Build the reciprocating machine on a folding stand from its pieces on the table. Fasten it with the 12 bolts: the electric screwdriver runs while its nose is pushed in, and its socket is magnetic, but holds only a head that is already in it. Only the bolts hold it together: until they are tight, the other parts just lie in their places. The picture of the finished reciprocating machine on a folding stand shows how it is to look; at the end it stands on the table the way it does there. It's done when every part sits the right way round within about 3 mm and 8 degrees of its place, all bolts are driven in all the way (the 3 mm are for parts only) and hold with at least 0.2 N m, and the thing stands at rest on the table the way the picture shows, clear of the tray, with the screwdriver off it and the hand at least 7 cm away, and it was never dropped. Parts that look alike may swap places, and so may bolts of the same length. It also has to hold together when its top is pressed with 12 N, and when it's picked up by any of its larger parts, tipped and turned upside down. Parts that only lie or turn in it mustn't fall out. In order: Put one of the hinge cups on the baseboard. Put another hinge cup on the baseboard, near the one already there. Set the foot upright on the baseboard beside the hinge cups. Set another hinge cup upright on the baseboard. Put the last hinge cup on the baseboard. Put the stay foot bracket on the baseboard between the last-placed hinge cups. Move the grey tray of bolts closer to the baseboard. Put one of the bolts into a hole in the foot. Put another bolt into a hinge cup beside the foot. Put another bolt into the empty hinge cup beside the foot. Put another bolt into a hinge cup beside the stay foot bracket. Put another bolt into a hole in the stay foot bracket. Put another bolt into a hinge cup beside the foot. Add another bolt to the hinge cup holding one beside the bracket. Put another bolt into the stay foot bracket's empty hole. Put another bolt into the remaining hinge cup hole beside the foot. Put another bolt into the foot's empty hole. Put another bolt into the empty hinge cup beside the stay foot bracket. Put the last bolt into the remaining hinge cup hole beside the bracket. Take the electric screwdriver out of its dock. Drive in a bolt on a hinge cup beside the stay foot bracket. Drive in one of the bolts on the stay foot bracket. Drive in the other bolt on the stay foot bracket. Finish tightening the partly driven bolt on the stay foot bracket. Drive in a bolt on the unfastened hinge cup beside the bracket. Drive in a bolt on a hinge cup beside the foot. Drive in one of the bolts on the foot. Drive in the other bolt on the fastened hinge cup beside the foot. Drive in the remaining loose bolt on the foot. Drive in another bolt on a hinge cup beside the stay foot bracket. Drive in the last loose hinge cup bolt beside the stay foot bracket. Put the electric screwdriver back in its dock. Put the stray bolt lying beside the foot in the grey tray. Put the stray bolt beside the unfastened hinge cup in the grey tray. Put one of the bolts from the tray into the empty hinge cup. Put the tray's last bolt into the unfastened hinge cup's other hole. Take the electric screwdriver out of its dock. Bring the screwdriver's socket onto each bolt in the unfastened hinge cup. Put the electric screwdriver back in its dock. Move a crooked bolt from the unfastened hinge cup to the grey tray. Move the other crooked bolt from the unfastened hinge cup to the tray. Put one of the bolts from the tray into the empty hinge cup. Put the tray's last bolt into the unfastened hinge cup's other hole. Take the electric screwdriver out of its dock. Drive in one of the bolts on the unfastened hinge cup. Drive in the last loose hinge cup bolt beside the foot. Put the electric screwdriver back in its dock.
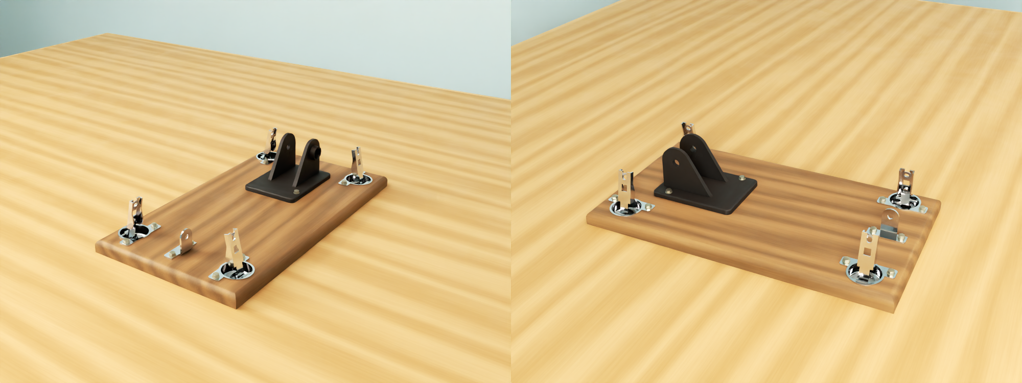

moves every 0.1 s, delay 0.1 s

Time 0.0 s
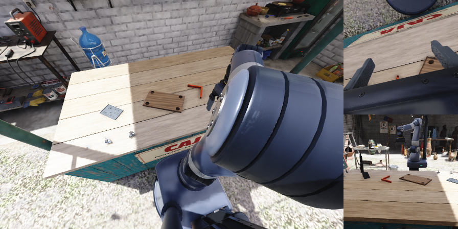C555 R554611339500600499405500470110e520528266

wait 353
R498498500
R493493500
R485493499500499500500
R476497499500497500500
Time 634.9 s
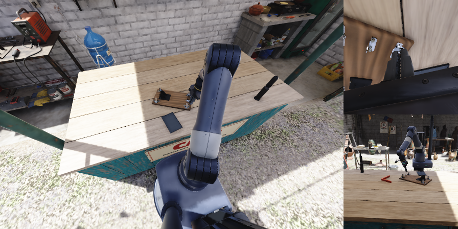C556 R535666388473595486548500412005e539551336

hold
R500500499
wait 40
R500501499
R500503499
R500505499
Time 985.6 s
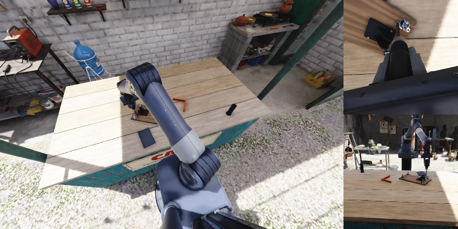C556 R427674383489598516419501442032e480565324

hold
R500504499
R500504499
hold
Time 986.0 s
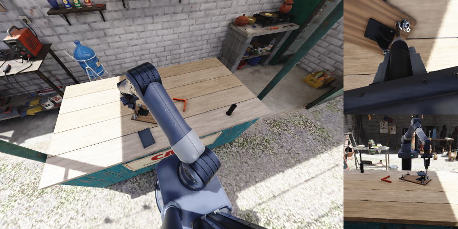C556 R427674384489598516419501442032e480565325

hold
hold
R500504499
hold
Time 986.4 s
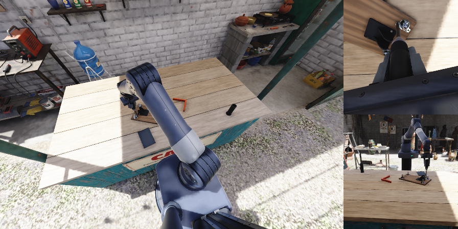C556 R427674383489598516419501442032e480566324

hold
hold
hold
hold
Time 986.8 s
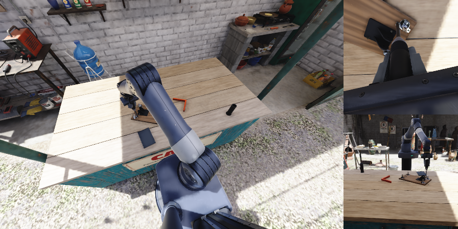C556 R427675383489598516419501442032e480566325

hold
R500504500
hold
hold
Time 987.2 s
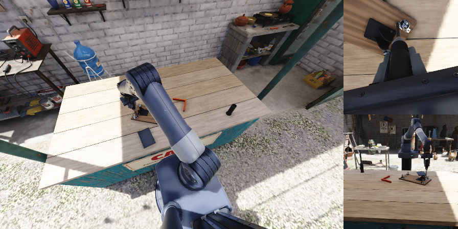C556 R427675384490598516419501442032e479566325

R501503499
hold
hold
R500504499
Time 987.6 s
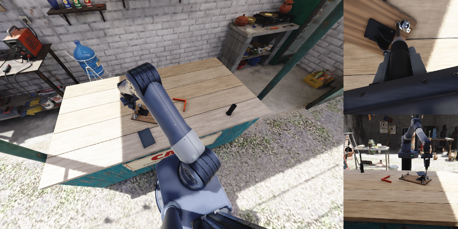C556 R427675384489598516419501442032e480566325

hold
hold
hold
hold
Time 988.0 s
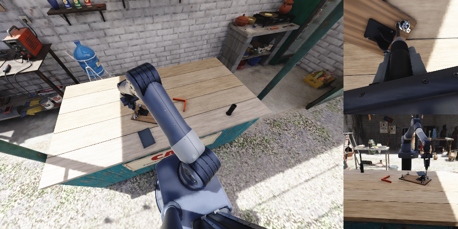C556 R427675384489598516419501442032e480566325

hold
hold
hold
R501504499
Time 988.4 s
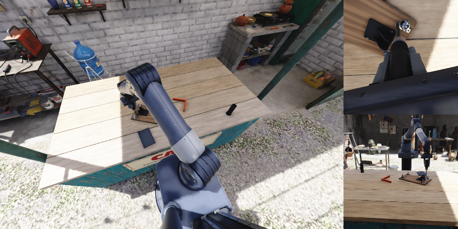C556 R427675383489598516419501442032e480566325

hold
hold
hold
hold
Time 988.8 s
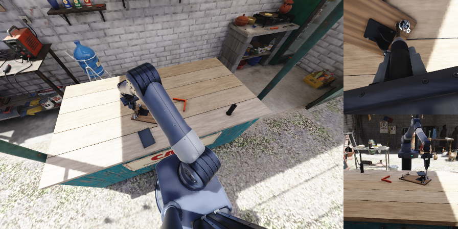C556 R427675383489598516419501442032e480566325

R500503499
hold
R500504499
hold
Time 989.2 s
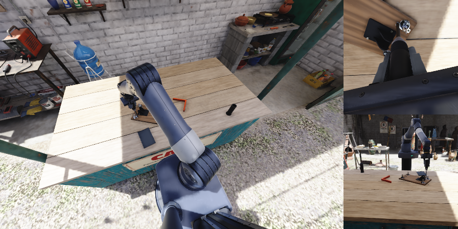C556 R427675383489598516419501442032e480566325

hold
hold
hold
hold
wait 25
